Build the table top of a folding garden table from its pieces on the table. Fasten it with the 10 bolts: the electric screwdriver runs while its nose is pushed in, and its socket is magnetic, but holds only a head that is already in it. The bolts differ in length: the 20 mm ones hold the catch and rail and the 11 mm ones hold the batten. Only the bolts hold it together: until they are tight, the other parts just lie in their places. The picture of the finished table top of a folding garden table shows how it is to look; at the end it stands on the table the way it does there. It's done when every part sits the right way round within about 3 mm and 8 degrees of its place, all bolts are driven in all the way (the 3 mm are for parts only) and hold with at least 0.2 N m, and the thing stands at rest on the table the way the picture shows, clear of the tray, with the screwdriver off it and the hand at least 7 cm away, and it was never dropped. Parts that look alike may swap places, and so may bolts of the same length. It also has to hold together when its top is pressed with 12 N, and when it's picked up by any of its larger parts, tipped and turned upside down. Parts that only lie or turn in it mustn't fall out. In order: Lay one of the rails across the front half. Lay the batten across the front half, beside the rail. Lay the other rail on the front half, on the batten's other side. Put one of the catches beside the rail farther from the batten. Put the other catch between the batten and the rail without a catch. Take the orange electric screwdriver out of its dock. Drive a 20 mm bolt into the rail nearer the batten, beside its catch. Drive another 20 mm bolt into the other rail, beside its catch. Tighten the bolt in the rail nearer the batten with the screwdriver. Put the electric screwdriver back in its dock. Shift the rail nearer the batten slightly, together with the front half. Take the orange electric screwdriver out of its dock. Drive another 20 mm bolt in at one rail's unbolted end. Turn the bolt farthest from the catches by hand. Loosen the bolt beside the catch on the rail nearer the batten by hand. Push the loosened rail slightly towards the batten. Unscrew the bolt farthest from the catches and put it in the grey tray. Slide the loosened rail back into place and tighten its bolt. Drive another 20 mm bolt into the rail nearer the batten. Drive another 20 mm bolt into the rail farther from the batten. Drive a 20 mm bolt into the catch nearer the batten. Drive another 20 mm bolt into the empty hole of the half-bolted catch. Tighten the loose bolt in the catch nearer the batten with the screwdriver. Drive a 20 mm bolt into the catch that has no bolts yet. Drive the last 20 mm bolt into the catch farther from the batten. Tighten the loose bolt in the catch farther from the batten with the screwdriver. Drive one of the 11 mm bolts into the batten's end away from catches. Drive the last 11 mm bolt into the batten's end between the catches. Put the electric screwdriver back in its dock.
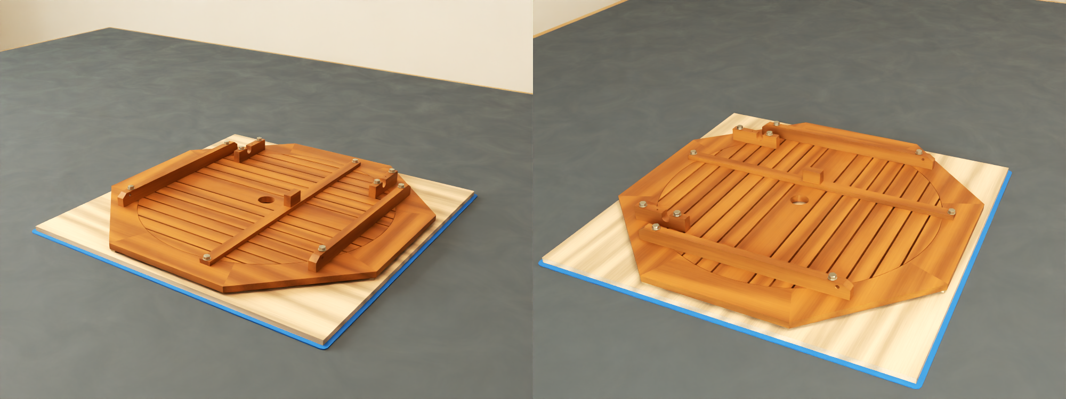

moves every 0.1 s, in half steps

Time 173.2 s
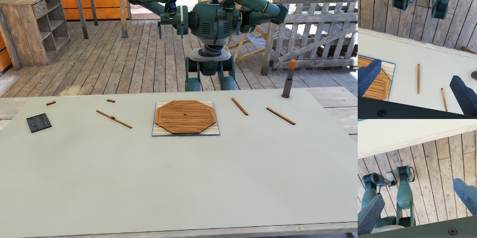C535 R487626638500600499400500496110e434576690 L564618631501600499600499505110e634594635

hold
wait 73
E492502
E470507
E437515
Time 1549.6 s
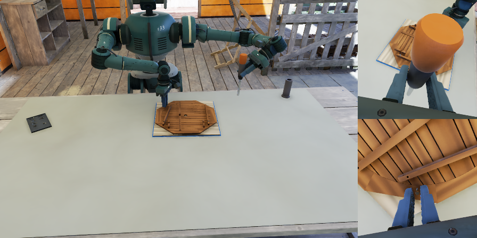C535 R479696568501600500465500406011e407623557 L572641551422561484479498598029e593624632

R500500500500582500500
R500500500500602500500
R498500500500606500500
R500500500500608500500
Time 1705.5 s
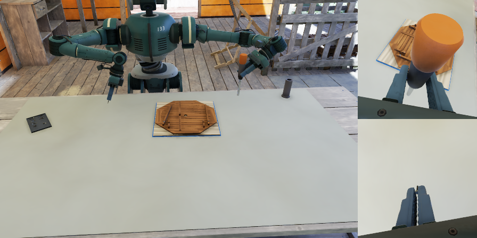C535 R406678556464590475491523597004e354612573 L572641551422561484479498598029e593625632

R438502489476558497500
R440502491474556497500e467502530
R440502491472556497500 Le500496500
R440502491472556497500
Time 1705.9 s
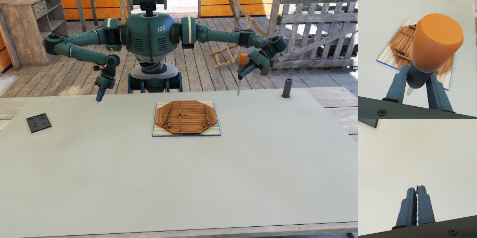C535 R393678553456586475532541585004e346613580 L572641551422561484479498598029e593625632

R438506491472556497500
R438508491472556497500
R440504491470556499500
R440502491468554498500
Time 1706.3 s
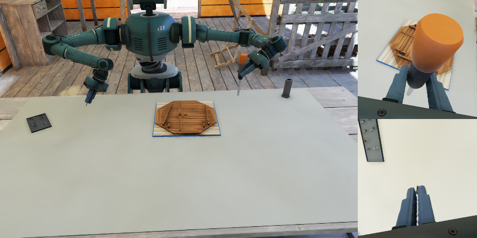C535 R380680552448582477563555554004e340615587 L572641551422561484479498598029e593625632

R440504491466554498500
R438506491466554498500
R438506491466554498500
R438504493464554498500
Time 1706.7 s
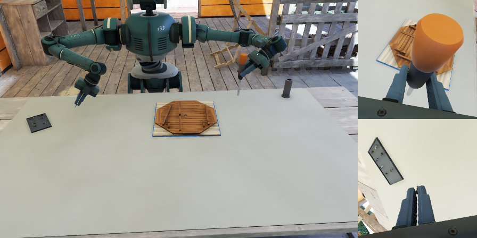C535 R367681549440577480578562508004e336618594 L572641551422561484479498598029e593625632

R438506493462552500500
R438506491462550500500
R438506489462550500500
R440506491462550500500
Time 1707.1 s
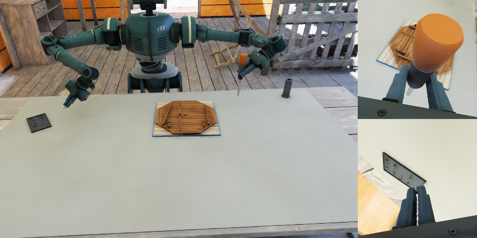C535 R353682547433572483572558461004e333620599 L572641551422561484479498598029e593625632

R440506491460550500500
R438508491458548502500
R436510491458548504500
R438512491458548504500
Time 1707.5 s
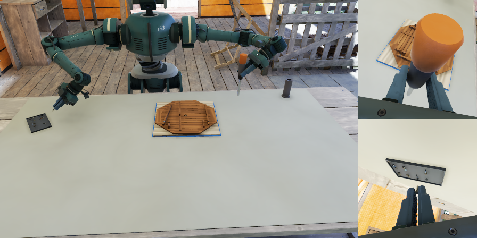C535 R340684545426566487549540422004e331622603 L572641551422561484479498598029e593625632

R438512493458546504500
R440516495456544504500
R444520495456542506500e500504500
R454526494462536504500
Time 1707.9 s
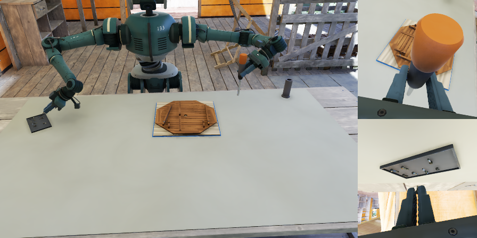C535 R327688543420560492518512402004e331623604 L572641551422561484479498598029e593625632

R466530494470528505500
R480534499482518503500
R490534500492508502500
R496526500
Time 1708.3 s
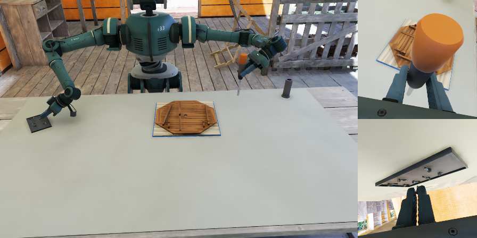C535 R323695543418557495507500400004e332626602 L572641551422561484479498598029e593625632

R500516500
R502508502
hold
R500500500
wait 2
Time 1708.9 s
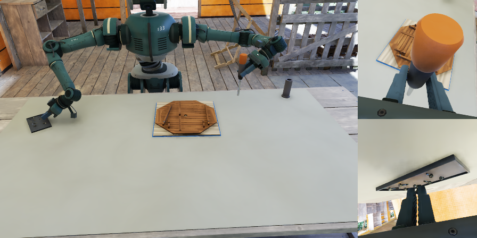C535 R323696543418557495507501400004e332627601 L572641551422561484479498598029e593625632

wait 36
R500500500498502500507
hold
R500500500500500500500
hold
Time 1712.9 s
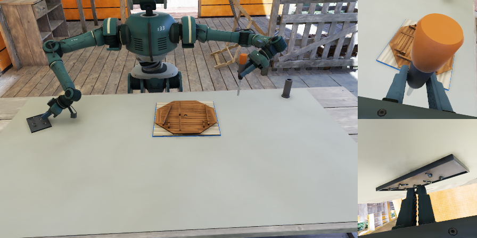C535 R323696543418557495506500400005e332627601 L572641551422561484479498598029e593625632

hold
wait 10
R500504500
R500508500
R500508500
